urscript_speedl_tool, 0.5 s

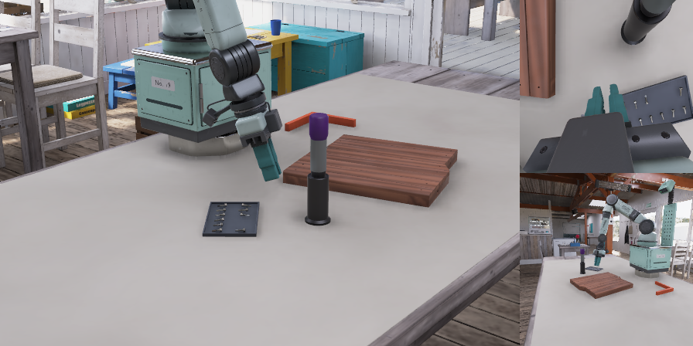R 15 516 1413, 30 95 -6, -19 0 -98, 13. Camera 583, -1 34 94, 100 1 0

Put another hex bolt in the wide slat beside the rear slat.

speedl(in_tool([-0.076, 0.130, 0.021, 0.03, 0.31, -0.06]), a=5)
rq_move(220)
